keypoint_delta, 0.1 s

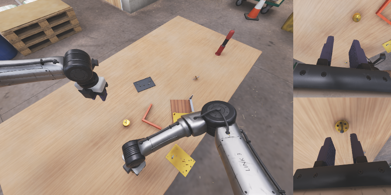R -60 638 -7, -6 97 -24, 74 -11 -66, 34. L -205 424 256, 0 100 0, 99 0 -14, 34. Base. Head 8 60. Camera 717, 0 87 50, 100 0 0

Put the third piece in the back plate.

R500500500499500499501500501 B500500500
